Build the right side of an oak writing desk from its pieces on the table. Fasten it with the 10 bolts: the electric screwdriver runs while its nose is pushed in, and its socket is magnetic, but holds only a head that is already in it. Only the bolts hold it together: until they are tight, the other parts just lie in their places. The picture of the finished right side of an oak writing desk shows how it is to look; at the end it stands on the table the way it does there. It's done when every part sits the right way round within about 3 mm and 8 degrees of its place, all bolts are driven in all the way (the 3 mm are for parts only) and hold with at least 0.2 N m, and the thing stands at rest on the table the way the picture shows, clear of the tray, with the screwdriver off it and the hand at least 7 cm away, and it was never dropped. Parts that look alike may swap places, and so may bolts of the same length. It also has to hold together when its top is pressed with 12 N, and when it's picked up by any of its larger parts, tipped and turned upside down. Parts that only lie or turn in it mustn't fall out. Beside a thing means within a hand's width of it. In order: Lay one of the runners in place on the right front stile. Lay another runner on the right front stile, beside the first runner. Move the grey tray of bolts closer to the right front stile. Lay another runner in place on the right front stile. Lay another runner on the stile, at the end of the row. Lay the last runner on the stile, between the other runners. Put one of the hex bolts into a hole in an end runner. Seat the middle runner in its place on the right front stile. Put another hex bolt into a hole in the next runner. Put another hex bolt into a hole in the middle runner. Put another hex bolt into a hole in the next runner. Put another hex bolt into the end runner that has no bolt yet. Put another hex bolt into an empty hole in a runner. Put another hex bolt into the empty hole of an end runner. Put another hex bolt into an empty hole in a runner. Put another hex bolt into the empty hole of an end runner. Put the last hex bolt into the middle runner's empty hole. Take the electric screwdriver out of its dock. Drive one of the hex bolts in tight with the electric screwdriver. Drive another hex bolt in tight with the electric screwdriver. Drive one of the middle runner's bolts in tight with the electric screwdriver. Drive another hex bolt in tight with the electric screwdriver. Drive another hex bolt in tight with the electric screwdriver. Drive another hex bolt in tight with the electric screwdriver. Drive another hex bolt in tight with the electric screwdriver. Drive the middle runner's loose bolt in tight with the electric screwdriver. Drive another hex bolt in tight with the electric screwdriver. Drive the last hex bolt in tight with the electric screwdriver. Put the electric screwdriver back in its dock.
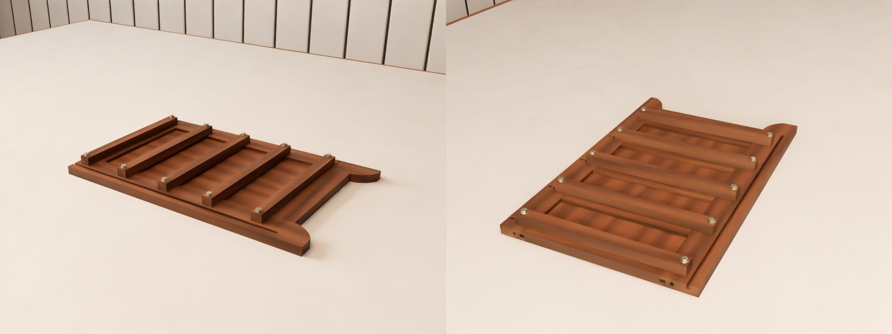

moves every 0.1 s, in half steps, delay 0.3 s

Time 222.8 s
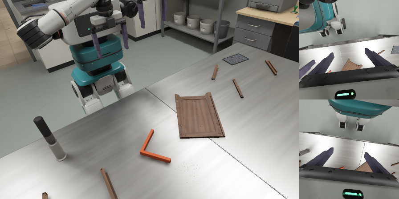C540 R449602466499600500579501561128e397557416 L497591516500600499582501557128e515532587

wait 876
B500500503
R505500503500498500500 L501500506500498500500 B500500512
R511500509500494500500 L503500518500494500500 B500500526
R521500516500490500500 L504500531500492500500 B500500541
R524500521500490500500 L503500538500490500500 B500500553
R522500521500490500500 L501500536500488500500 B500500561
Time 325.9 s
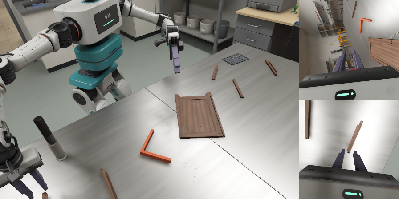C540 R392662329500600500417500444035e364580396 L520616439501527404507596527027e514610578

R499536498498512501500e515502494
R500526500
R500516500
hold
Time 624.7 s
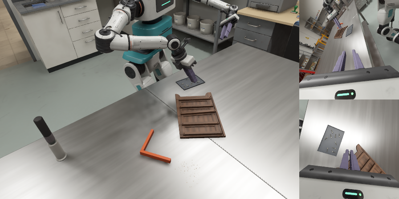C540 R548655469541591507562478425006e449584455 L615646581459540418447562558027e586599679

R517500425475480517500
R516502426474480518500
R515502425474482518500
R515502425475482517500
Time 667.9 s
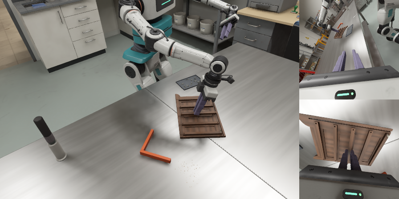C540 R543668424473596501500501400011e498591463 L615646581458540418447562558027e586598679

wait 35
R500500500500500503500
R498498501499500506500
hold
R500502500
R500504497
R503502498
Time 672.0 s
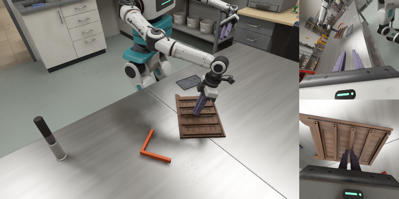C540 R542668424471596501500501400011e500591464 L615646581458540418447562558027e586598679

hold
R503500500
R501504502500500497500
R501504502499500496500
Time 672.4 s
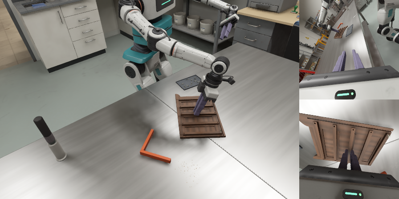C540 R543669424471596501500501400011e501591465 L615646581458540418447562558027e586598679

R499504498499500496500
R499504498
R498504501
hold
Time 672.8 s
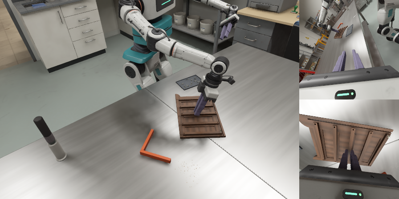C540 R543669424473596500500500400011e499591463 L615646581458540418447562558027e586598679

R497504502
R496504501
hold
R497500500
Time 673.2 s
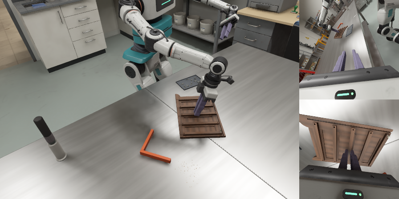C540 R543670424474597500500500400011e498591463 L615646581458540418447562558027e586598679

hold
R500498500
hold
hold
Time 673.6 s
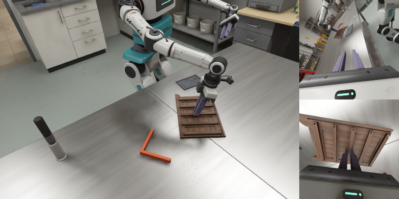C540 R542670424474597500500500400011e497591463 L615646581458540418447562558027e586598679

hold
hold
R500500500
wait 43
R500498500
R500494500502500499500
R499492498
R497496500
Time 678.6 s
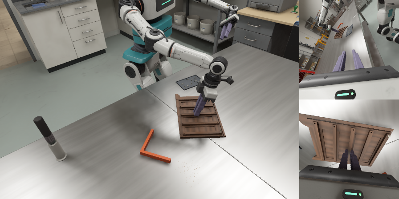C540 R542669424473596500500500400011e498591463 L615646581458540418447562558027e586598679

R498502501
R498504501
R499504498
R499504498500500503500
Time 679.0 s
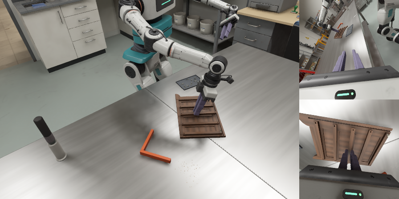C540 R542668424474597501500501400011e497591462 L615646581458540418447562558027e586598679

R500506500
R502504503
R502504503
R503506500
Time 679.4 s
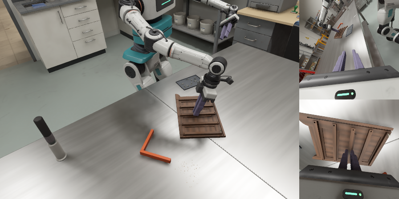C540 R542669424473596501500501400011e498591463 L615646581458540418447562558027e586598679

R502504499
R502500499
R502498499
hold
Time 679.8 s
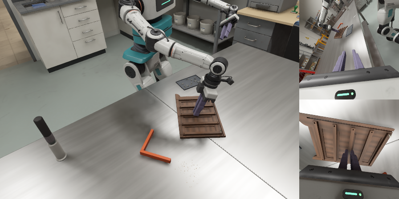C540 R542670424472596501500501400011e499592464 L615646582458540418447562558027e586598679

R500498500
hold
hold
hold
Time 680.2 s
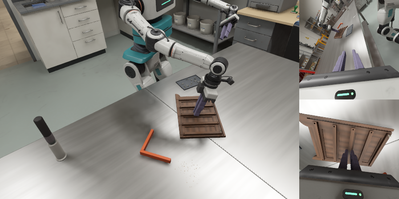C540 R542670424473596501500501400011e499591464 L615646581458540418447562558027e586598679

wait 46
R500498500
R500494500502500499500
R500492500503500500500
R502494499
R504500499
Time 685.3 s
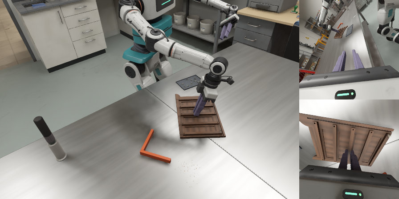C540 R542669424473596501500501400011e499591463 L615646581458540418447562558027e586598679

R503504500499500498500
R498506501499500496500
R497506500
R499504498
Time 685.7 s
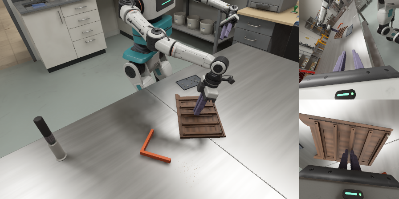C540 R543668424473596502500502400011e500591464 L615646581458540418447562558027e586598679

R500504500
R498504501
hold
R499502498
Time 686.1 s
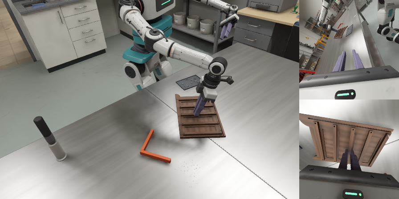C540 R542670424475597502500502400011e498591463 L615646581458540418447562558027e586598679

R499500498
R500496500
hold
hold
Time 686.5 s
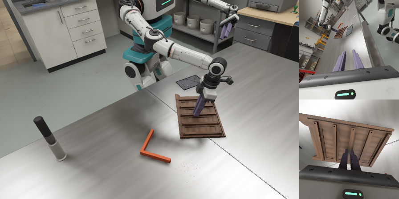C540 R542670424475597502500502400011e498592463 L615646581458540418447562558027e586598679

hold
hold
hold
hold
hold
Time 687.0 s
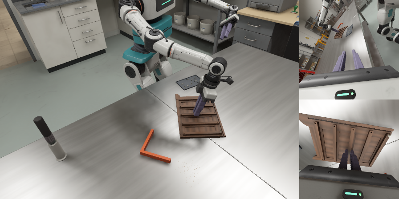C540 R542670424475597502500502400011e497591463 L615646581458540418447562558027e586598679

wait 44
R500498500
R501494502500502500500
R501492502
hold
hold
hold
hold
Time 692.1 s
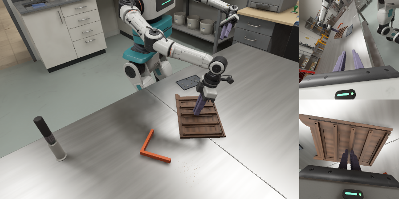C540 R542668424475597502500502400011e497591463 L615646581458540418447562558027e586598679

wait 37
R499500498501500502500
R499498498501500504500
hold
R500502500
hold
R503502500
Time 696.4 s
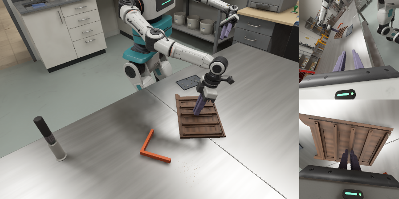C540 R542668424473596503499503400011e499591464 L615646581458540418447562558027e586598679

hold
R503500500
R502502499499500498500
R502504499499500496500
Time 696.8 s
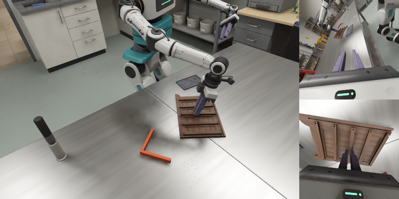C540 R542669424473596502499502400011e500591464 L615646581458540418447562558027e586598679

R499504498
R499504498
R498504501
hold
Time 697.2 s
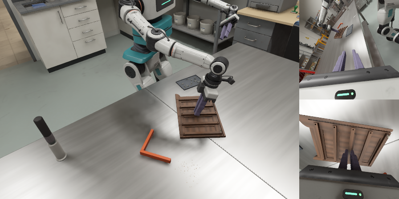C540 R543669424474597502500502400011e499591464 L615646581458540418447562558027e586598679

R497506502
R496506501
hold
R498502501
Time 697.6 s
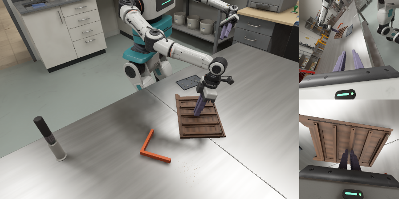C540 R543670424475597502499502400011e498591463 L615646581458540418447562558027e586598679

R498500501
hold
hold
hold
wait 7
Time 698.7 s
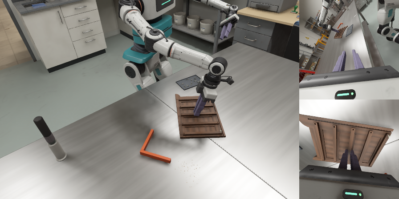C540 R543670424475597502500502400011e498591463 L615646581458540418447562558027e586598679

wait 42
R500496500
R500494500502500499500
R499494498
R497498500500500497500
R498502501500500500500
R498506501
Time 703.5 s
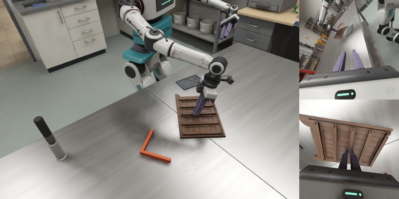C540 R542669424475597503500502400011e497591463 L615646581458540418447562558027e586598679

R499504498500500503500
R499504498
R500504500
R501506502
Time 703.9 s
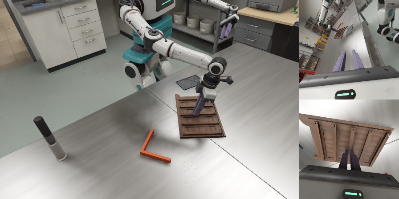C540 R542669424475597503499503400011e497591462 L615646581458540418447562558027e586598679

hold
R503506500
R503502500
R503498500
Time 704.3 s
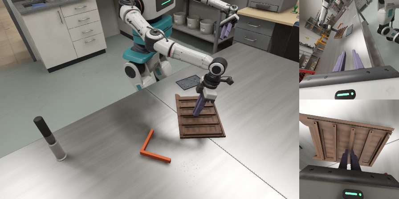C540 R542670424474597502500502400011e498591463 L615646581458540418447562558027e586598679

hold
hold
hold
hold
